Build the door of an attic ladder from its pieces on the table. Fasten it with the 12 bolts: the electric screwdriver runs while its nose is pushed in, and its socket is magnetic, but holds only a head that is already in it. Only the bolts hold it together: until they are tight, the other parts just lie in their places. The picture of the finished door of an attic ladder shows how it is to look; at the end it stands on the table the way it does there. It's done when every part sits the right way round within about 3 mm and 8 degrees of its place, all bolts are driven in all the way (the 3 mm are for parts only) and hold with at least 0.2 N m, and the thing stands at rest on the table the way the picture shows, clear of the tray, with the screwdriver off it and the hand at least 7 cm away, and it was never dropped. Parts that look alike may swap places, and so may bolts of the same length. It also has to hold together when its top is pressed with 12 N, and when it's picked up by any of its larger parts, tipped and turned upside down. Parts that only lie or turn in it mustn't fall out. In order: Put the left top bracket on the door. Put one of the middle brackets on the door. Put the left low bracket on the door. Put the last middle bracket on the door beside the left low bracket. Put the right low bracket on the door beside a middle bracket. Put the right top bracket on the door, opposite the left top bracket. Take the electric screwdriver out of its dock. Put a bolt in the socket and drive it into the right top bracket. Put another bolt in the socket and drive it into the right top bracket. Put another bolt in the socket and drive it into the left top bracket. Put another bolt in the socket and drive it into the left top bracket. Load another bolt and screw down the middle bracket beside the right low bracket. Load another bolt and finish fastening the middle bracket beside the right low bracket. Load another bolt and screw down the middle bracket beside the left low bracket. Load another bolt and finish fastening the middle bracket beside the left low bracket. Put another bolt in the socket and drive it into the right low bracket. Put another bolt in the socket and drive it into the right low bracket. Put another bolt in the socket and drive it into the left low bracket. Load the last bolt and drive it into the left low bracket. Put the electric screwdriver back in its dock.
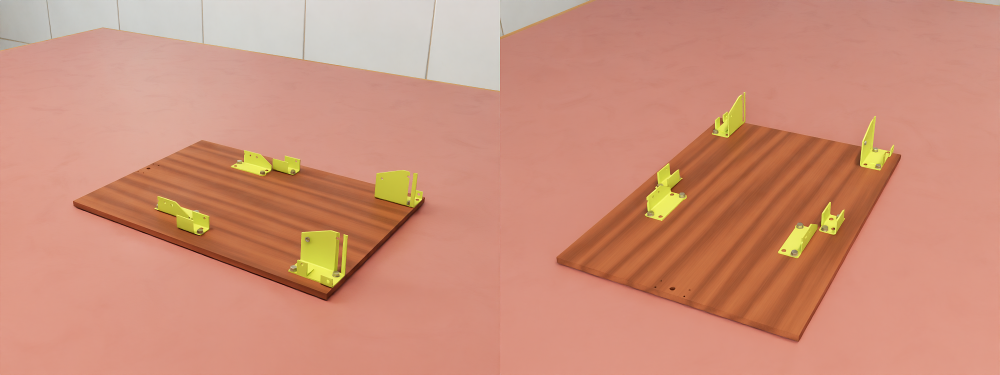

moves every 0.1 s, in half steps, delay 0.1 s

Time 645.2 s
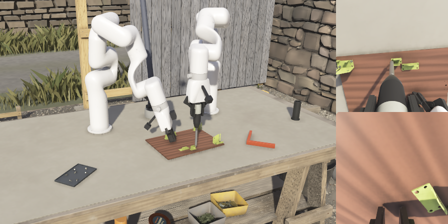C521 R511682644534594497510500600016e438551676 L538644626499600500409500459034e559553727

R502504501 L496504498
R500504500 L498502499
R499506502 L500502500
hold
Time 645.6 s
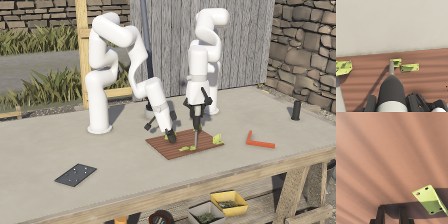C521 R512682644534594497510500600016e438551676 L538645626499600500409499459034e558553726

hold
L500500500
hold
L500502500
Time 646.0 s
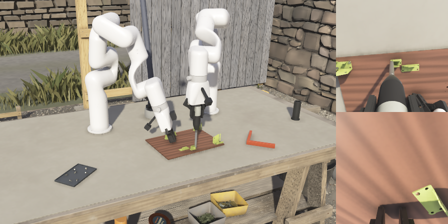C521 R512682644534594497510500600016e438551676 L538645626499600500409499459034e558553726

hold
L500502500
hold
hold
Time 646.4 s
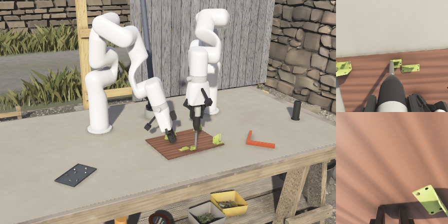C521 R512682644534594497510500600016e438551676 L538646626499600500409499459034e558554726

hold
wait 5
L500500500e493500501
R497508501 L500504500
R497510501 L500506500
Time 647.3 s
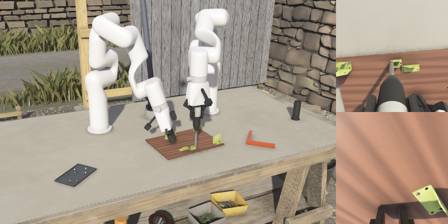C521 R512682644534594497510500600016e438551676 L538646626500600500409499459034e557554726

L502508501
R496512503 L501512503
L501514503
L501514503
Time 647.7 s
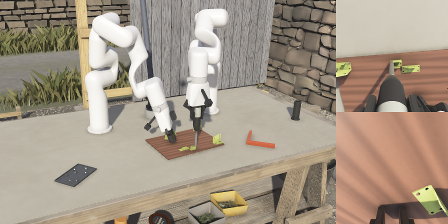C521 R512682644535594496510500600016e438551676 L538647626499600500409499459034e557554726

L501514503
hold
hold
hold
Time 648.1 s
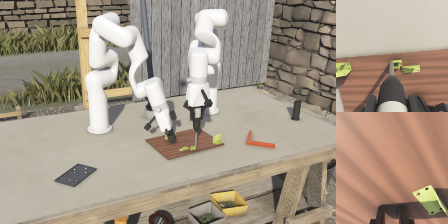C521 R512682644535594496510500600016e438551676 L538647626499600500409499459034e557554726

hold
hold
hold
hold
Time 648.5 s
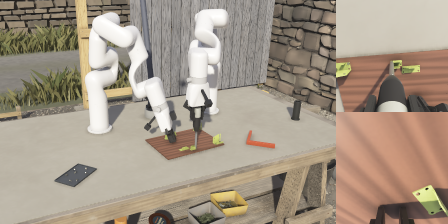C521 R512682644535594496510500600016e438551676 L538647626499600500409499459034e557554726

L500514504
hold
L502514505
hold
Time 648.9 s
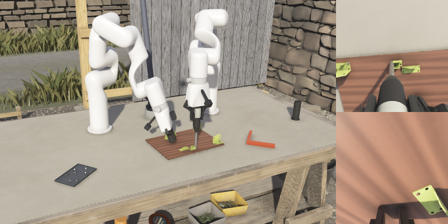C521 R512682644535594496510500600016e438551676 L538647626499600500409499459034e557554726

hold
hold
L500514504
hold
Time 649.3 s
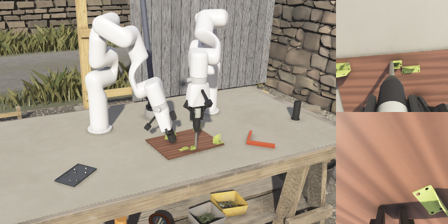C521 R512682644535594496510500600016e438551676 L538648626499600499409499459034e557554726

hold
hold
L502514505
hold
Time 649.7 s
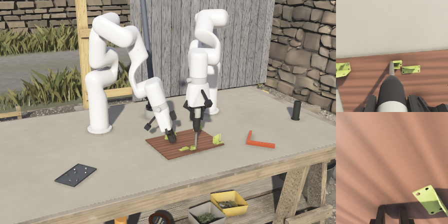C521 R512682644535594496510500600016e438551676 L538648626499600499409499459034e557554726

hold
hold
L501514503
hold
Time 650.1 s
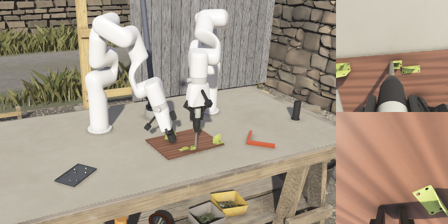C521 R512682644535594496510500600016e438551676 L538648626499600499409499459034e557554726

hold
L502514505
hold
hold
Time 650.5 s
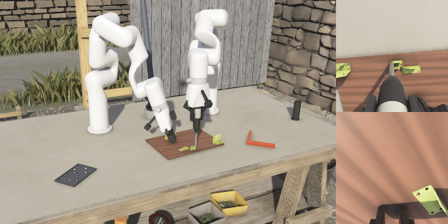C521 R512682644535594496510500600016e438551676 L538648626499600499409499459034e557554726

hold
L500514504
hold
L500514504
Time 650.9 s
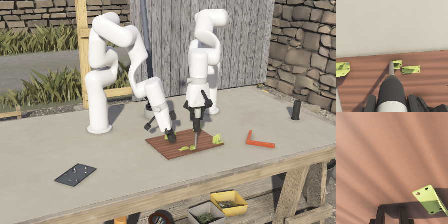C521 R512682644535594496510500600016e438551676 L538648626499600499409499458034e557554726

hold
hold
hold
hold
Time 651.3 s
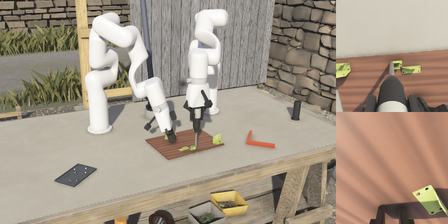C521 R512682644535594496510500600016e438551676 L538648626499600499409499459034e557554726

hold
hold
hold
hold
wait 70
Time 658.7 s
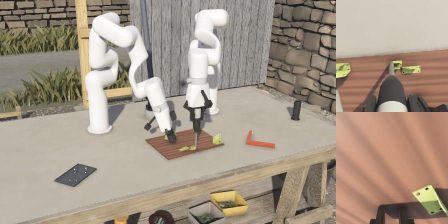C521 R512682644535594496510500600016e438551676 L538648626499600499409499459034e557554726

hold
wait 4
L500512504
L501508503
L501502503
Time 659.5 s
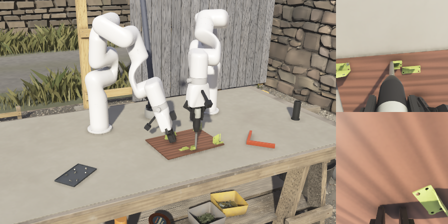C521 R512682644535594496510500600016e438551676 L538648626499600499409499459034e557554726

L501498503
L501496503
L499492502
L500486500
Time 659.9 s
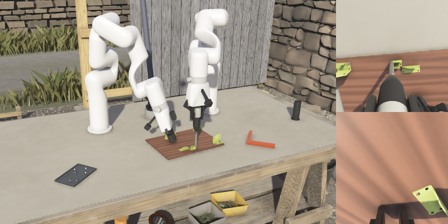C521 R512682644535594497510500600016e438551676 L538647626499600499409499459034e558553727

L500480500
L497470501
R496508503 L495462502
R496496503 L481450501
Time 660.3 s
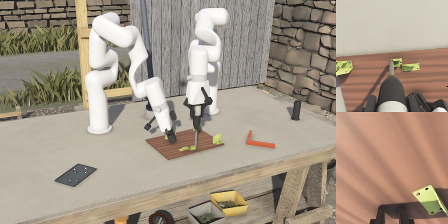C521 R512682644535594497510500600016e438551676 L538643626499600500409500459034e558553728

R495478502 L466440504
R489456491 L447440509
R480442482498498499500 L437440511
R453450469498496504500 L435446510
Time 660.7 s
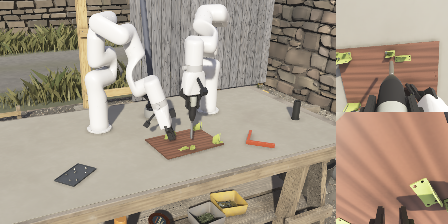C521 R510677643534594496510500600016e429549681 L529631627499600500409499459034e558552730

R439454457498496504500 L442452509
R424468447498494504500 L455462507
R418478441495492504500e446500523 L470474504
R413490438494490506500 L483488502
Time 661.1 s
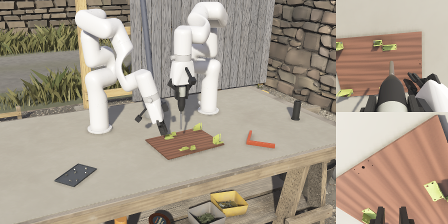C521 R497668634532594495506503600016e416548688 L519623629500600500409500459034e556553730

R413498438494490506500 L493494501
R414500437493488508500
R416500438492486510500
R414502437491482511500
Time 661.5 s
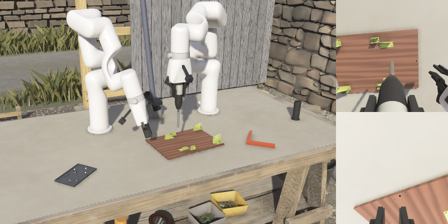C521 R479667621528596493497508600016e412548690 L517622630499600500409499459034e556553729

R416500438489480512500
R413500434488478514500
R414502437487474516500
R414502437486472517500
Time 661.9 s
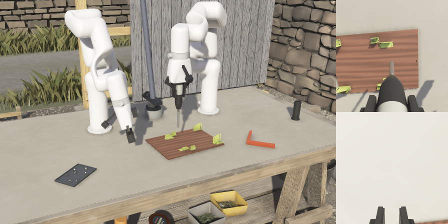C521 R461668608521597490481514597016e412548688 L517622630499600500409499459034e556553729

R413502438487470520500
R414500437486468522500
R413500438486466525500
R414500437487462527500
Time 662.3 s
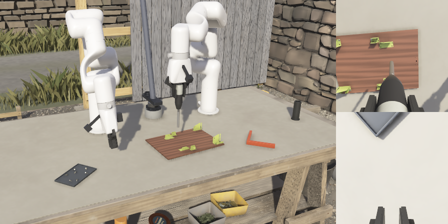C521 R443668595511598484457519588016e414548684 L517622630499600500409499459034e556553729

R414500437489460528500
R414508437488460530500
R415516439490458531500
R421528445492460532500
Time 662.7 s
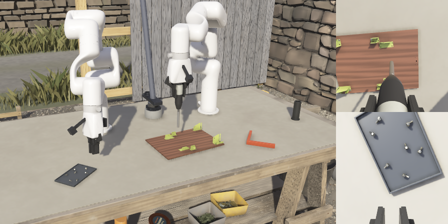C521 R425669582496597477430514570016e417548675 L517622630499600500409499459034e556553729

R430534450493464528500
R447542464496472523500
R463540473497482514500
R485530485498492508500
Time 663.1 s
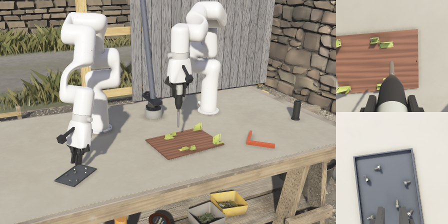C521 R411677573484595471414501551016e420552661 L517622630499600500409499459034e556553729

R492520493498498504500
R501512498
hold
R503500499
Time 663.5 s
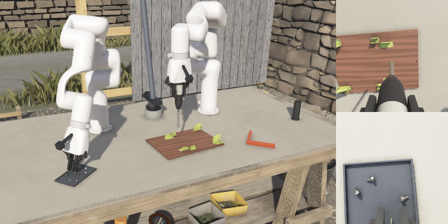C521 R410680571483594470413500549016e422553658 L517622630499600500409499459034e556553729

hold
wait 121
R500502500500500500493
R500510500
R500514500
